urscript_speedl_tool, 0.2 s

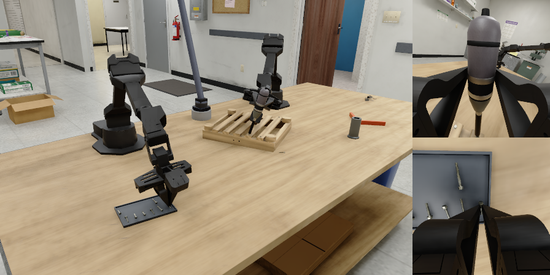R -103 496 743, 10 99 7, 85 -12 52, 2. L 203 334 1156, -26 -2 -96, -93 -27 26, 35. Camera 512, 0 37 93, 100 0 0

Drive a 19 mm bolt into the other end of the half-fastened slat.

speedl(in_tool([-0.001, -0.005, 0.002, 0.01, -0.01, 0.00]), a=5) # right
rq_move(255) # right
speedl(in_tool([0.000, 0.000, 0.000, 0.00, 0.00, 0.00]), a=5) # left
rq_move(158) # left
